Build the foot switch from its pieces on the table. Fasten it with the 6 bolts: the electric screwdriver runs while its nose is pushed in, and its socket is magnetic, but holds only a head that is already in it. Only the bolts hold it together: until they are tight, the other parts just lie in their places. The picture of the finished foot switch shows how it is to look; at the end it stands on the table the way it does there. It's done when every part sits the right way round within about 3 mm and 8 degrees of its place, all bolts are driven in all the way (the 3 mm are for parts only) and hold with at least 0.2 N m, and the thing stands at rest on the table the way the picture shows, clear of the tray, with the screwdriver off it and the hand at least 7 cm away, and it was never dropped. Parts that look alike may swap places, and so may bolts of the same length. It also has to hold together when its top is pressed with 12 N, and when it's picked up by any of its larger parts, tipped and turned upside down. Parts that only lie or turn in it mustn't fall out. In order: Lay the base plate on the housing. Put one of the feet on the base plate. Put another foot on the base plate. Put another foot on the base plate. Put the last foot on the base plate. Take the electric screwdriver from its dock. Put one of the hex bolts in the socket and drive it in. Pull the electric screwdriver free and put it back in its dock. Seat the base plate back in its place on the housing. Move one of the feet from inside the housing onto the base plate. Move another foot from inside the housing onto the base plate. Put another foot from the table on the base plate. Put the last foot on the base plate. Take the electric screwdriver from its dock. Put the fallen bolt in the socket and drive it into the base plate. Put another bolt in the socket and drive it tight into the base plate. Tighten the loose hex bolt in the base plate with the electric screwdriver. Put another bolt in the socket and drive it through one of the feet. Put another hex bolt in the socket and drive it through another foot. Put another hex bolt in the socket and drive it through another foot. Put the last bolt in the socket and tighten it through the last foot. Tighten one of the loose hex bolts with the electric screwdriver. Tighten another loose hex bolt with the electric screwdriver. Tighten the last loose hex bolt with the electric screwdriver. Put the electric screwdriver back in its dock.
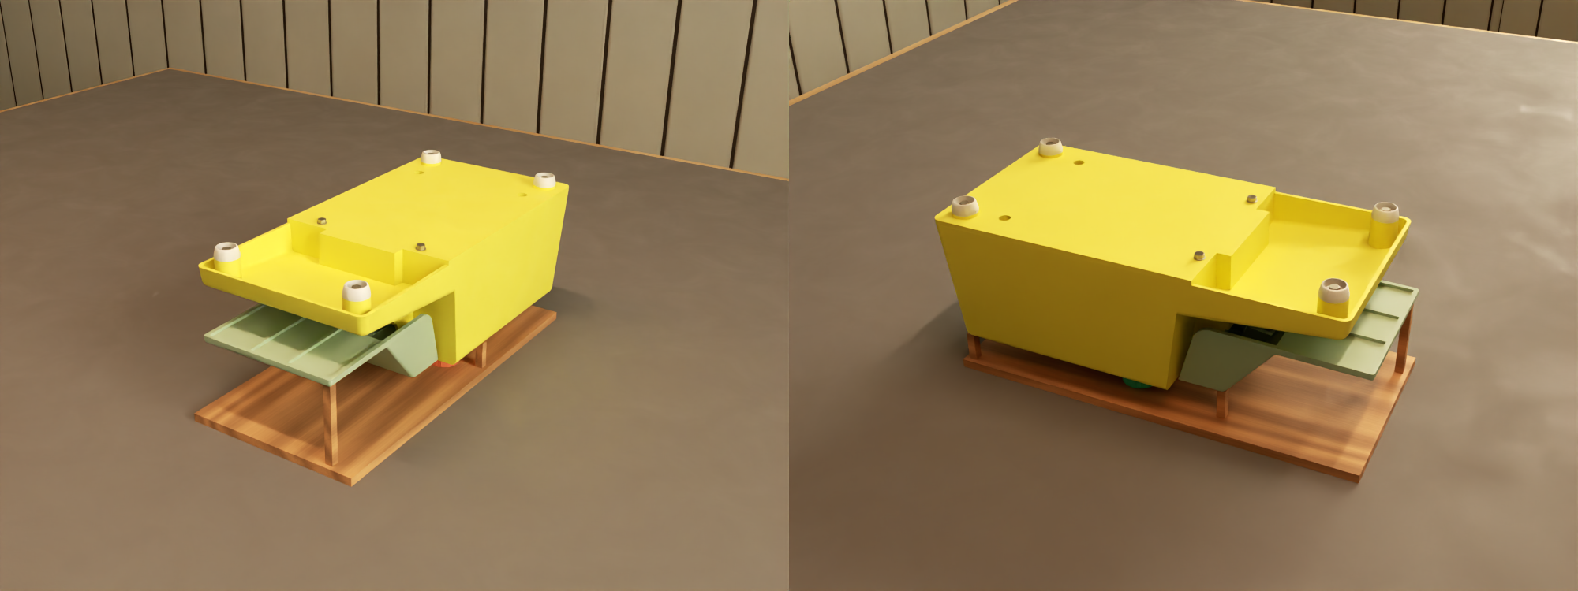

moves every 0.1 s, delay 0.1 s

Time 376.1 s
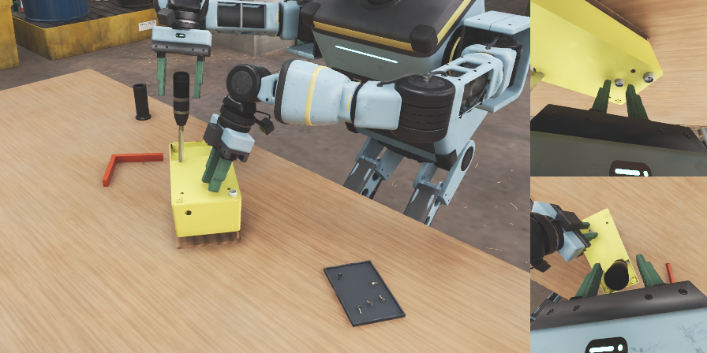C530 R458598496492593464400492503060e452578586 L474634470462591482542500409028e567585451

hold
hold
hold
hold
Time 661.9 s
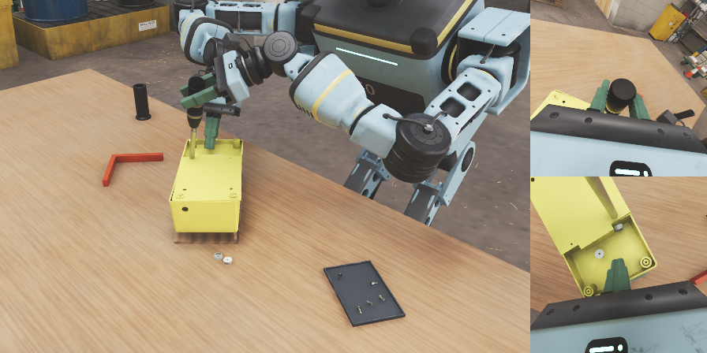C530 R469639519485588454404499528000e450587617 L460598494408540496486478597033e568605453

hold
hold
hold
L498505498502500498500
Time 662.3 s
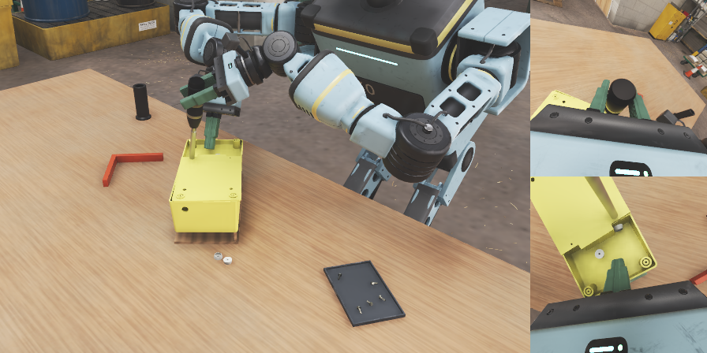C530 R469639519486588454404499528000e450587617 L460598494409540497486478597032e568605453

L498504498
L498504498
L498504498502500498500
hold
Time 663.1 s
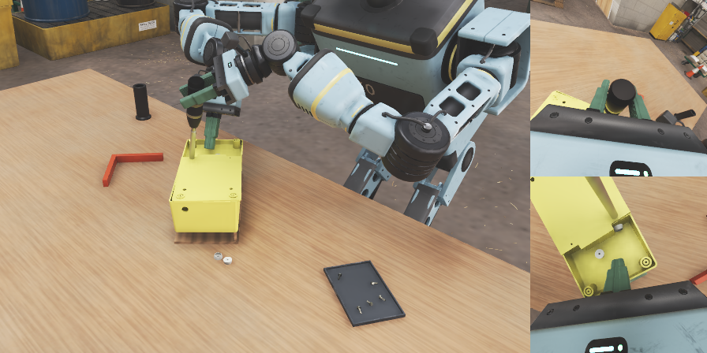C530 R469639519485588454404499528000e450587617 L460598494409541496486478597033e567605453

L499505498
hold
hold
hold
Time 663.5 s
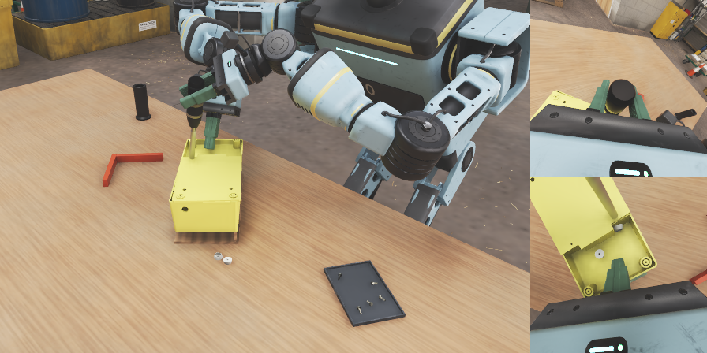C530 R469639519486588454404499528000e450587617 L460598494409541496486479597033e567605453

hold
hold
hold
hold
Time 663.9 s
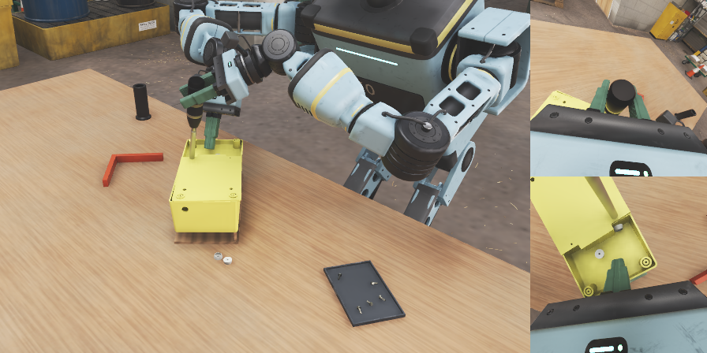C530 R469639519486588454404499528000e450587617 L460598494409541495486479597032e567605453

hold
hold
hold
hold
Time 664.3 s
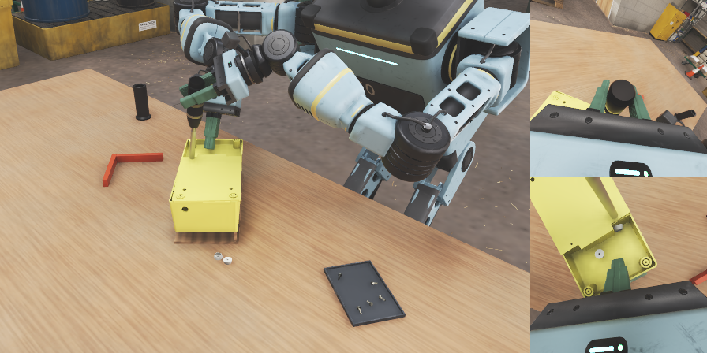C530 R469639519485588454404499528000e450587617 L460598494409540495486479597032e567605453

hold
L498504499502500499500
hold
L497504499502501498500
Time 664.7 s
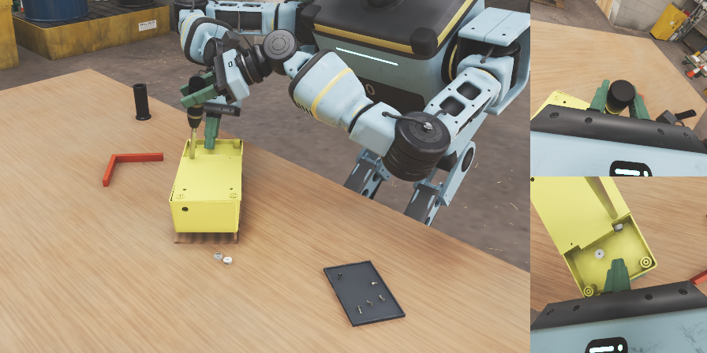C530 R469639519485588454404499528000e450587617 L460598494409541495486479597032e567605453

hold
hold
hold
hold
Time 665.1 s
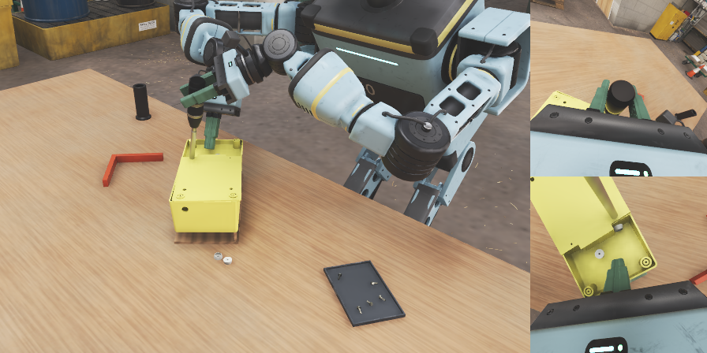C530 R469639519485588454404499528000e450587617 L460597494409540495486479597033e567605453

hold
hold
hold
hold
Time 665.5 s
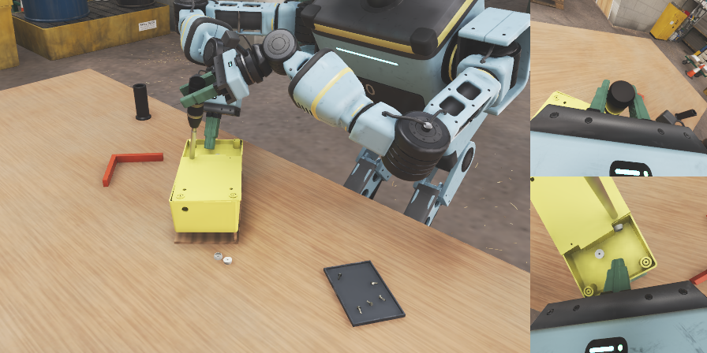C530 R469639519485588454404499528000e450587617 L460597494409541495486480597032e567604453

hold
hold
hold
hold
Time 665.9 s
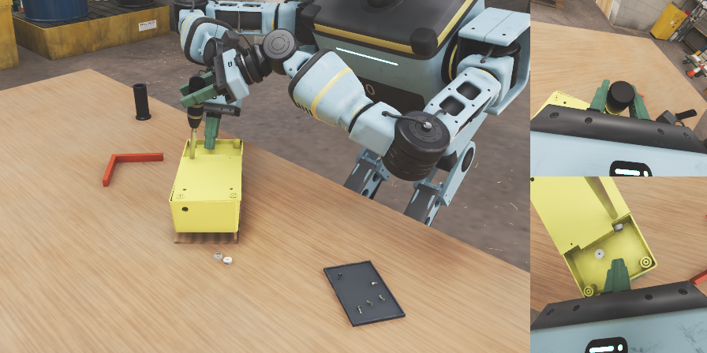C530 R469639519485588454404499528000e450587617 L460597494409541495486480597033e567604453

hold
hold
hold
hold
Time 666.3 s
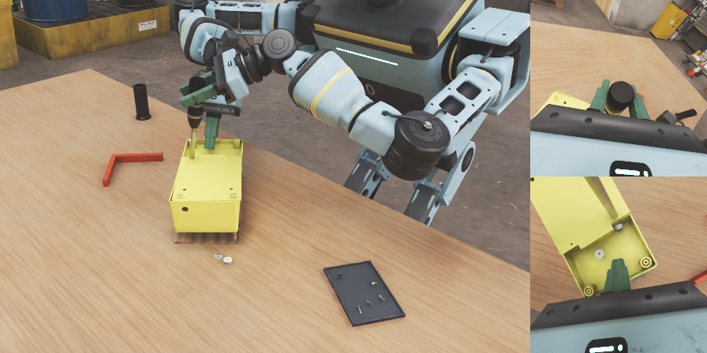C530 R469639519485588454404499528000e450587617 L460597494409541496486480597033e567604453

hold
hold
L498505500
hold
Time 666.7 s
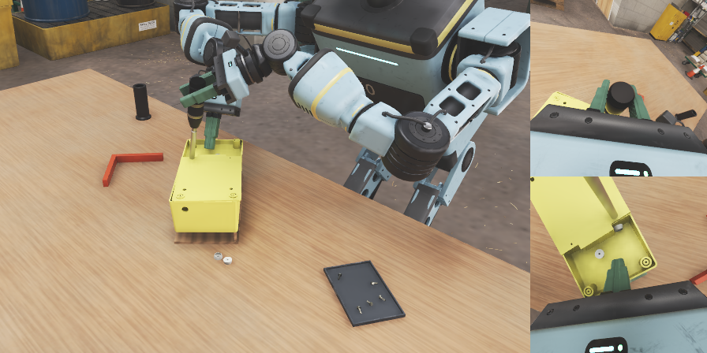C530 R469639519485588454404499528000e450587617 L460597494409541495486480597032e567604453

L499505500
hold
L498506500
L498505500
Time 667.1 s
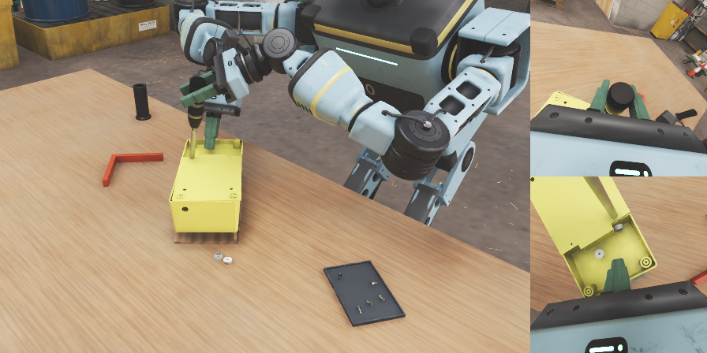C530 R469639519485588454404499528000e450587617 L460597494409541495486480597033e567604453

hold
L498505500
R499516502
R499514502
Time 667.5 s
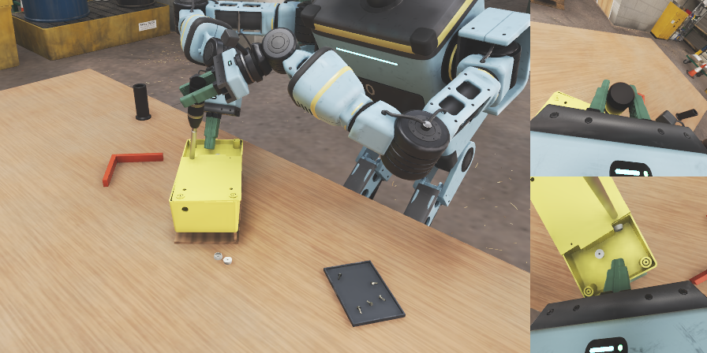C530 R469639519485588454404499528000e450587617 L460597494409541495486480597032e567604453

R499511502
R499508502
R499503502
R499497502
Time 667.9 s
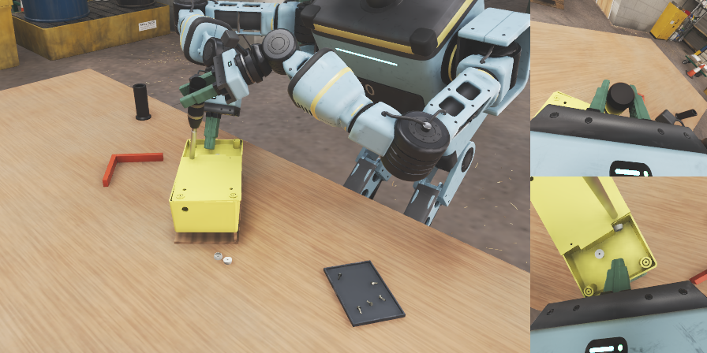C530 R469639519486588455404499528000e450586617 L460597494409541495486480597033e567604453

R499491501
R499487500
hold
R499498500
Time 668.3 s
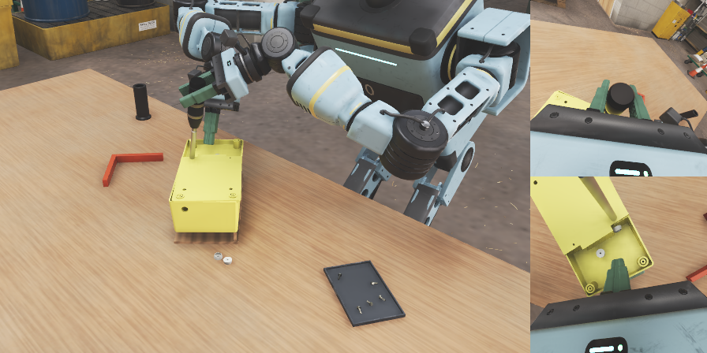C530 R469636520487589456404500529000e450585617 L460597494409542495485480597032e567604454

hold
hold
hold
hold
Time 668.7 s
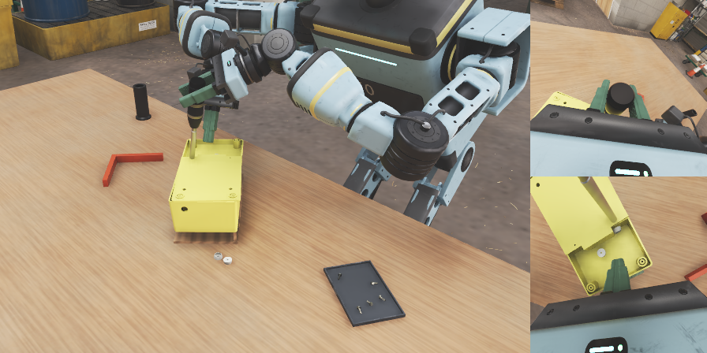C530 R469635520487589456404500529000e450585617 L460597494409541496486480597033e567604453

hold
hold
hold
hold
